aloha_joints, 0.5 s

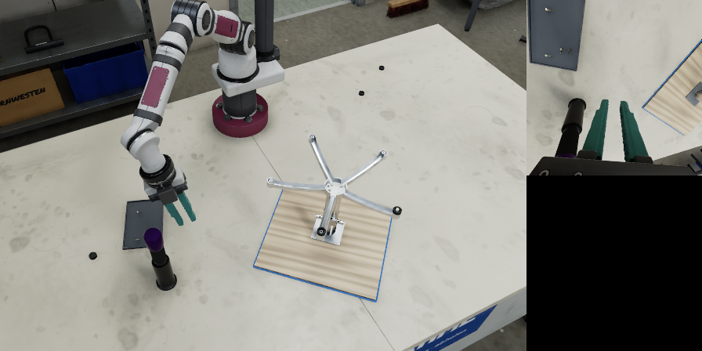R joints 45 45 75 -6 75 -62, 381 -299 129, 13 20 -97, 18 96 22, 18. Camera 1041 -421 1014, -59 28 -75, 43 90 0
[0.782, 0.793, 1.301, -0.105, 1.315, -1.082, 0.23]

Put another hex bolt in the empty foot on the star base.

[0.864, 0.878, 1.253, -0.228, 1.262, -1.727, 0.23]
